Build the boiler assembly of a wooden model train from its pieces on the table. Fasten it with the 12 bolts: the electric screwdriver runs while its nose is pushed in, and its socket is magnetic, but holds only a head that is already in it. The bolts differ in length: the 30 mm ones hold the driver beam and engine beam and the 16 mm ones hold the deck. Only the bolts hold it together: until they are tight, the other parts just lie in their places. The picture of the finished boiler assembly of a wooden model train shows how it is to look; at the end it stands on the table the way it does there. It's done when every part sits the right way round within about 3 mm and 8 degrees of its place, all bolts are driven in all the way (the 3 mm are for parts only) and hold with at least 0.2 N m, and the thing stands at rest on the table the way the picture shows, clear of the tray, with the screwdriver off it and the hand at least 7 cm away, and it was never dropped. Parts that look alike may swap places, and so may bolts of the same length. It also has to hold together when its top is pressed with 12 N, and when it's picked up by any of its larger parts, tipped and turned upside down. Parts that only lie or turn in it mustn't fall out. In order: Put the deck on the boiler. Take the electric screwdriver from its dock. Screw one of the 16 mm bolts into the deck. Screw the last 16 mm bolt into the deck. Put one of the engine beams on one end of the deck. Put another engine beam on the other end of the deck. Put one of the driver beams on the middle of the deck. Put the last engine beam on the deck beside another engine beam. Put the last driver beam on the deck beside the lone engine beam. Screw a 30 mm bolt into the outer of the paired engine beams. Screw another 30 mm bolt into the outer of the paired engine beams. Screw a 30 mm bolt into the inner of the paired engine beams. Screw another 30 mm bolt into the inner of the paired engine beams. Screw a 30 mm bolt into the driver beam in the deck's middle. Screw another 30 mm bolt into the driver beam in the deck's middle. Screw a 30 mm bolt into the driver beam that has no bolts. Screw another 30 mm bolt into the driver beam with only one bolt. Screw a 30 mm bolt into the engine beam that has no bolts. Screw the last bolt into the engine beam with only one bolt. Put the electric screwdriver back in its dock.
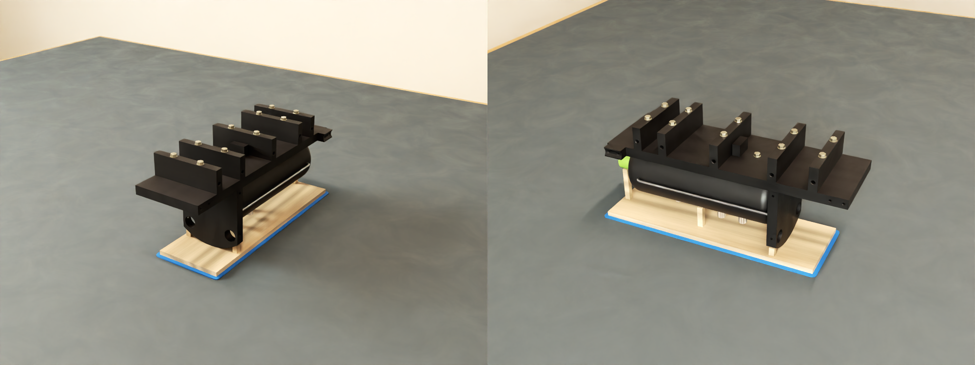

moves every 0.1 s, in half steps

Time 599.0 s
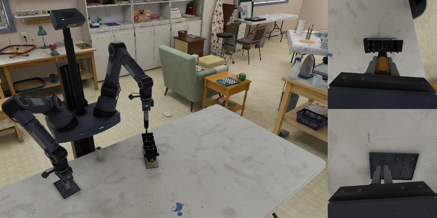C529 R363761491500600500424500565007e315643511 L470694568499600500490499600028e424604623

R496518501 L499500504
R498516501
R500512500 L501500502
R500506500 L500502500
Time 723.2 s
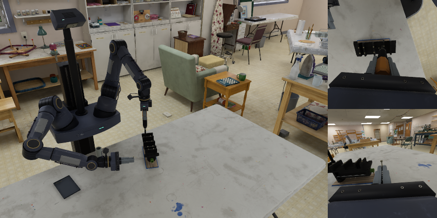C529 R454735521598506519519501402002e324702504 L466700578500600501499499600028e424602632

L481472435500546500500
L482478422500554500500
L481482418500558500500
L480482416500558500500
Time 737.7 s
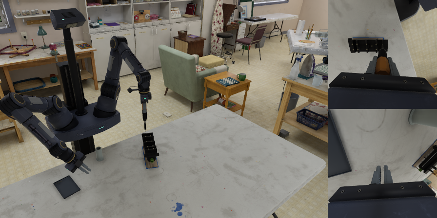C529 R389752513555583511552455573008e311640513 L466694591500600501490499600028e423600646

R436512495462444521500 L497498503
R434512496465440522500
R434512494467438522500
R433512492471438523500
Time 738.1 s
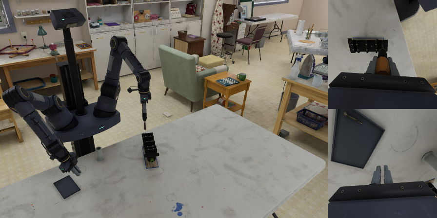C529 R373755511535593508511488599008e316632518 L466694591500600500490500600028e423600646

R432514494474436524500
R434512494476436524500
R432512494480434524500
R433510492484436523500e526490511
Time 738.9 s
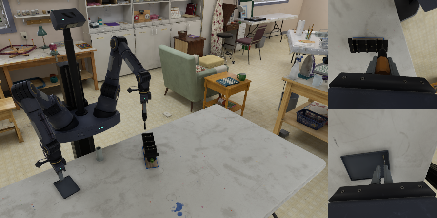C529 R349760507502600500434501575008e325628522 L466694591500600500490500600028e423601647

R488500501
R496500501501498502500
hold
R501498502
hold
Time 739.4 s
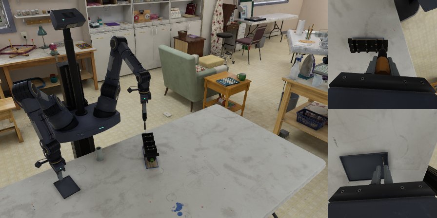C529 R348760507500600500432500574008e325628522 L466694591500600500490500600028e423601647

hold
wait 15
R499502502501500502500
R495510504506500507500
R493518504511500509500
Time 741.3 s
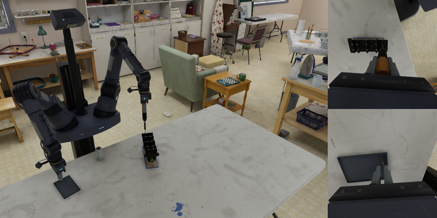C529 R347761507497600503432495574008e326629521 L466694591500600500490500600028e423601647

R495522504511500509500 L499498502
R497518503509500508500
R497512503 L499500502
R499508502 L499500502
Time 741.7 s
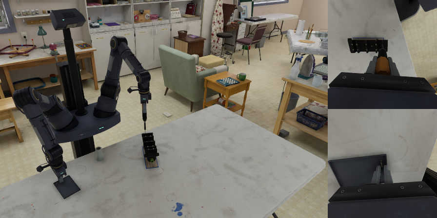C529 R347765508492599509433488573008e328633518 L466695591500600500490500600028e423601647

R500504500500500500500 L499502502
R500502500 L499502502
R502502499
R503502497 L499500502
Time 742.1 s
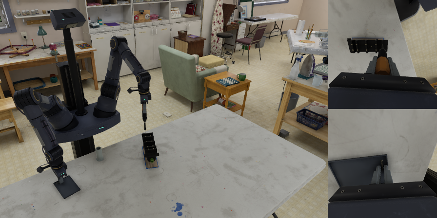C529 R347766508492599509433488573008e328634517 L466695591500600500490500600028e423601646

R503500497
R503502497498500499500
R502500499495500495500
R500500500491500492500
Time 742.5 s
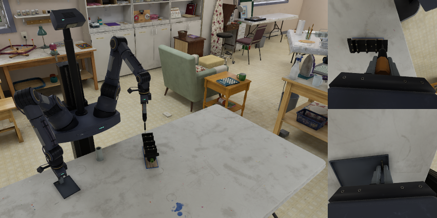C529 R348766507494600506433491573008e328634517 L466695591500600500490500600028e423601646

R500502500489500491500
R499500502489500491500
R497500503494500493500
R497502503497500497500
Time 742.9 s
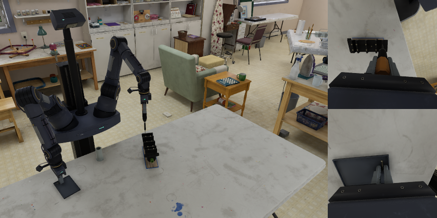C529 R348766507500600500432500574008e329633518 L466695591500600500490500600028e423601646

hold
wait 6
L498498501
L498494501
L498490501
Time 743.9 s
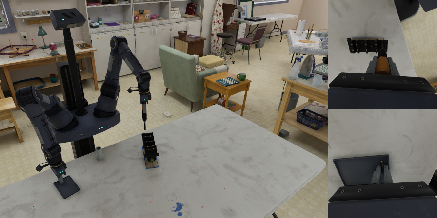C529 R348766507500600500432500574008e329632519 L466695591500600501490499600028e423601646

L499490502
hold
hold
L498498501
L498500501
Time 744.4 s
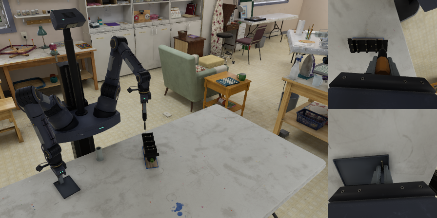C529 R348766507500600500432500574008e329632519 L466694591500600500490500600028e423601647

L498502501
L498502501
L497502503
L497502503
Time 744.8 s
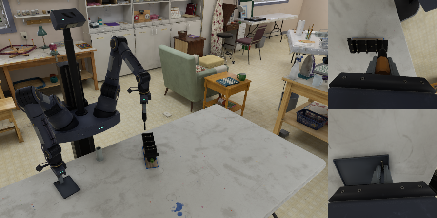C529 R348766507500600500432500574008e329632519 L465695591500600500490500600028e423601646

hold
hold
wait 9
L498498501
L498494501
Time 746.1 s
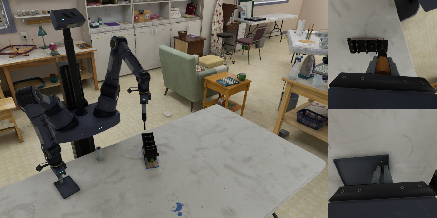C529 R348766507500600500432500574008e329632519 L465695591500600500490500600028e423601646

L499492502
L499490504
hold
hold
hold
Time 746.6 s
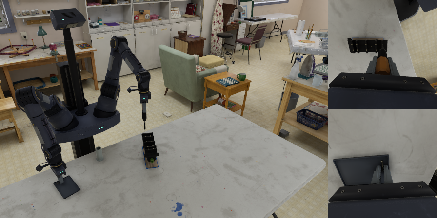C529 R348766507500600500432500574008e329632519 L465694591500600500490500600028e423601647

L498500501
L498502501
L499502502
L499502502
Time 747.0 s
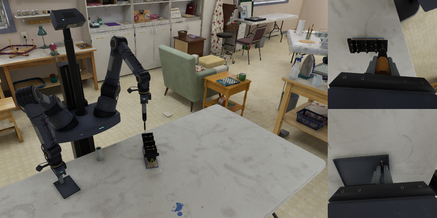C529 R348766507500600500432500574008e329632519 L465695591500600500490500600028e423601647

hold
L498500501
hold
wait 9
R498500501500500500492 L499498502
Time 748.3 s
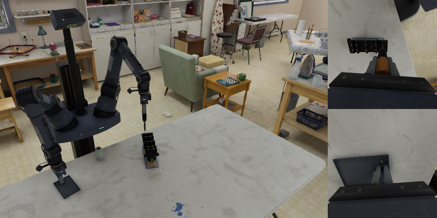C529 R348766507500600500432500574008e329632519 L465696591500600500490500600028e423601646

L499502502
L499508502
L499514502
L498516501
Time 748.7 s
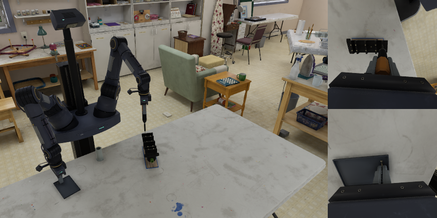C529 R347766507500600500432500574002e329632519 L465698591500600500490500600028e423601645

L498514501
L498510501
hold
L500498500
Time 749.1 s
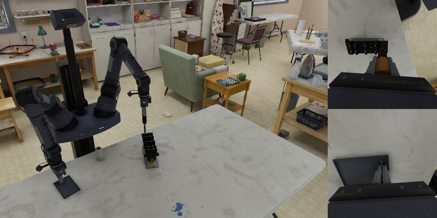C529 R348766507500600500432500574002e329632519 L465701591500600500490500600028e423601643

L501498502
hold
L499498504
hold
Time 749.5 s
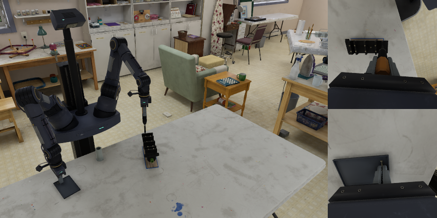C529 R348766507500600500432500574002e329632519 L465701591500600500490500600028e423601643

L497498503
L496498501
hold
L498498501
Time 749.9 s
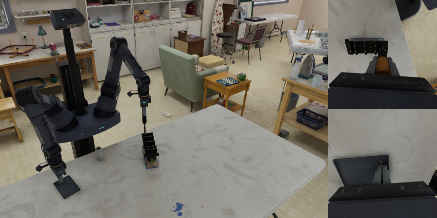C529 R348766507500600500432500574002e329632518 L465701591500600500490500600028e423601643

hold
L501500502
hold
hold
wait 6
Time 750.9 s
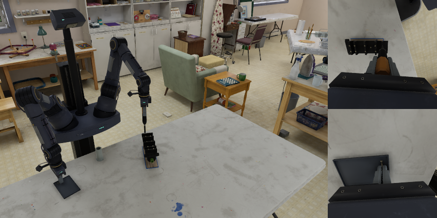C529 R348766507500600500432500574002e329632518 L465701591500600500490500600028e423601643

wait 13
R501496502 L499502502
R501492502 L501504502
R502484501501508498500 L501506502
R507476502502518493500 L498508501
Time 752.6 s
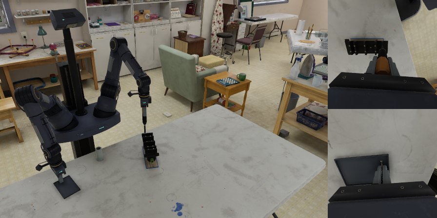C529 R348765507501600500434500575002e328631519 L465701591500600500490500600028e423601642

R518474503505532488500 L498508501
R528472504508544483500
R540474507509552481500
R548476509512556478500
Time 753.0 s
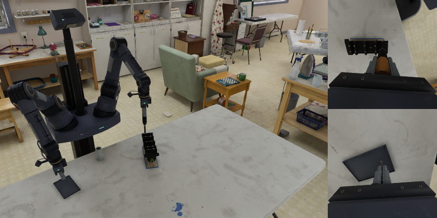C529 R354759508513599503460502592002e320629521 L465702591500600501490499599028e423601642

R557476509514558477500
R559478508517558479500
R563478509521556479500 L501504502
R567478510525558478500
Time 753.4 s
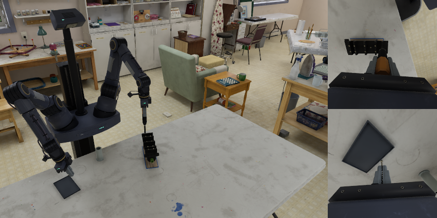C529 R367754509530595506504492600002e315629520 L466702591500600501490499600028e423601642

R568478512528558480500
R568480512529556479500 L499504502
R572480511531554479500
R574480510536554479500 L499504502
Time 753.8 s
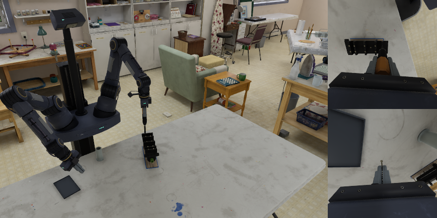C529 R382750512548587510542467584002e312634517 L466702591500600500490499600028e423601642

R571480509538552481500
R570478511538550481500
R572478511543548482500
R567480510543544484500
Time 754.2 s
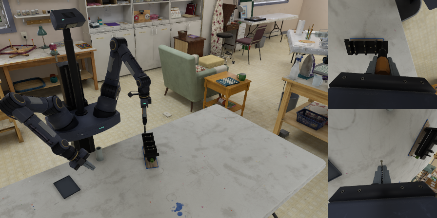C529 R398746514564576513563439548002e311641513 L466702591500600500490500600028e423601642

R570482511545542483500 L499504502
R572484511547542482500 L499506502
R572482511551540483500
R567482510551538483500
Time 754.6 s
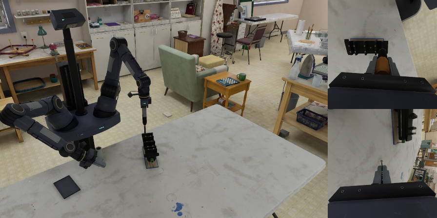C529 R414742516577562516563422501002e311653507 L465702591500600500490500600028e423601642

R570482511554536485500
R569482509556534484500
R567482508556530484500
R565484509558528486500
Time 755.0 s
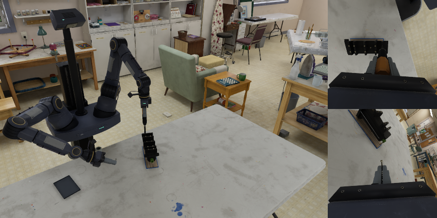C529 R430738518587545518548426452002e312670503 L465702591500600500490500600028e423601642

R563486509558524486500 L499506502
R560488508560522485500
R552490508560520485500
R548492509561516487500 L498504501
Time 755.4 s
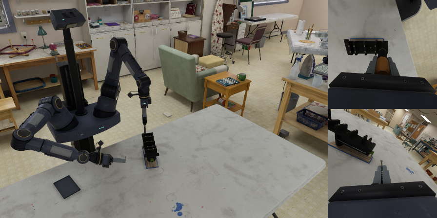C529 R443736519594527519530453417002e317687502 L465703591500600500490500600028e423601642

R544496508559512487500
R538498508556510486500
R527500507547508489500
R520500505537506492500
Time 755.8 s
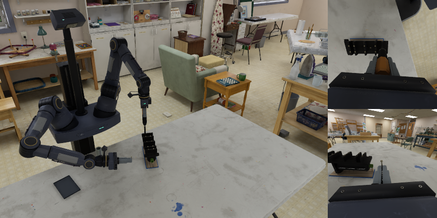C529 R451736520598510519520490403002e323698503 L465703591500600501490499600028e423601641

R514500504522504496500
R509498502510502497500 L498506501
R504498501504500499500
hold
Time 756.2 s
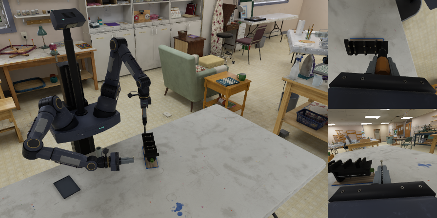C529 R454736521598506519519501402002e325701504 L465703591500600501490499600028e423601641

R501498502
hold
hold
R499498502 L499504502
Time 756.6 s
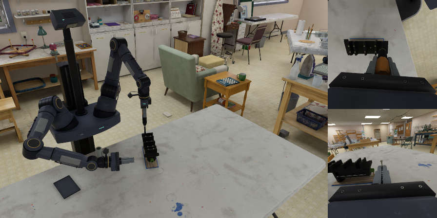C529 R454736521598506519519501402002e325701504 L465703591500600501490499600028e423601641

hold
hold
Le496498487
hold
